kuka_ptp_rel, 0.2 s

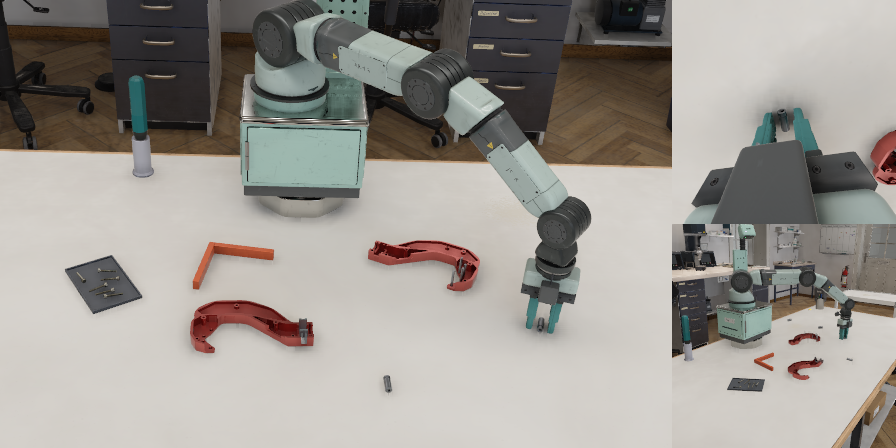R joints -44 81 8 47 -9 53 69, 441 442 12, -1 0 -100, -31 -95 0, 28. Camera 1730 -38 1091, -83 6 -56, 4 100 5

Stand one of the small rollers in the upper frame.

PTP_REL {A1 -0.28, A2 -0.14, A3 -0.35, A4 0.37, A5 -0.19, A6 -0.37, A7 0.38}
GRIP(23.1)
